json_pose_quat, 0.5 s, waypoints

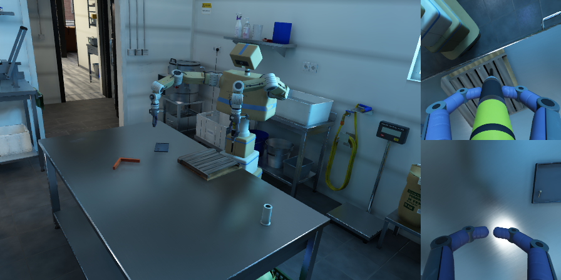R 442 -520 93, 0 1 -100, 85 52 1, 6, tips 0 -11 130, 0 11 130. L 476 162 209, 0 1 -100, 64 77 1, 25, tips 0 22 130, 0 -20 131. Base. Camera 2124 973 894, -80 -47 -37, -53 84 7
{"right": {"position": [0.442, -0.520, 0.093], "rotation": [0.002, -0.489, -0.873, -0.005], "gripper": 0.006, "thumb": [0.000, -0.011, 0.130], "index": [0.000, 0.011, 0.130]}, "left": {"position": [0.476, 0.162, 0.209], "rotation": [0.000, 0.338, 0.941, 0.003], "gripper": 0.025, "thumb": [0.000, 0.022, 0.130], "index": [0.000, -0.020, 0.131]}, "base": [0.000, 0.000, 0.000]}

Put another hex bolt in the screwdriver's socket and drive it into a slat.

{"right": {"index": [0.000, 0.011, 0.131]}, "left": {"position": [0.467, 0.162, 0.187], "rotation": [-0.005, 0.338, 0.941, 0.001], "gripper": 0.011, "thumb": [0.000, 0.002, 0.118], "index": [0.000, 0.011, 0.109]}}
